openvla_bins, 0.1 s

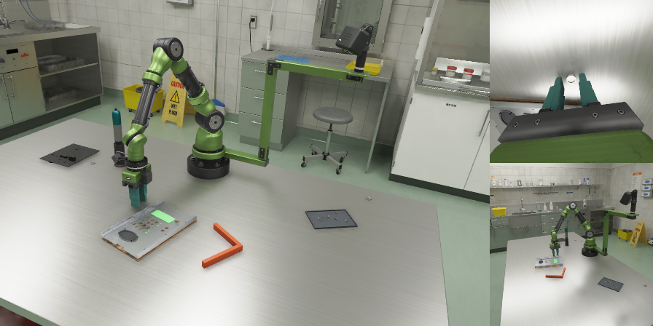R -351 124 1239, -7 89 45, 33 -40 85, 30. Camera 703, 7 -89 -44

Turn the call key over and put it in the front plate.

128 128 128 128 128 128 74
